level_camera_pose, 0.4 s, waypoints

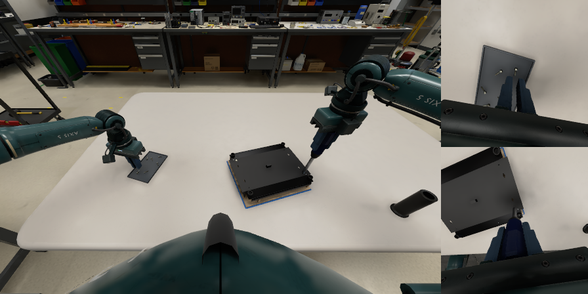R 305 331 339, 0 100 0, 99 0 17, 29. L -334 489 389, 0 100 0, -97 0 24, 9. Base. Head 0 45. Camera 1289, 0 71 71, 100 0 0
R576583335500600500599500517029 L416622347500600500403500524009 B500500500 E500500

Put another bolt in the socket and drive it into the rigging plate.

R576584335500600500599500517000 L417622347500600500403500524010 E501500
